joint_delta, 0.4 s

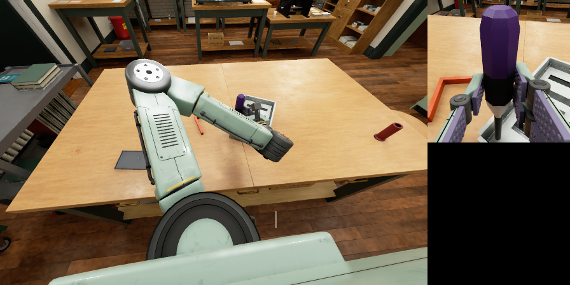R joints -22 107 102 143 -33 -115 56, 662 -179 937, 94 14 -30, 14 -99 0, 30. Torso joints 621. Base. Head -8 54. Camera 229 -10 1341, 58 -8 -81, -14 -99 0

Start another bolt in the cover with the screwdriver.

R502498506500505499497470 B500500500
